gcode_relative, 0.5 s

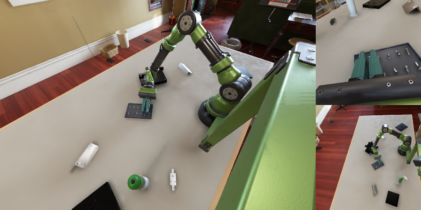R 300 231 27, -49 78 -38, 85 53 0, 11. Camera 28 444 537, 38 -45 -81, -76 -65 0

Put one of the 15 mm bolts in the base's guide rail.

G91 G1 X-0.3 Y0.0 Z-7.1
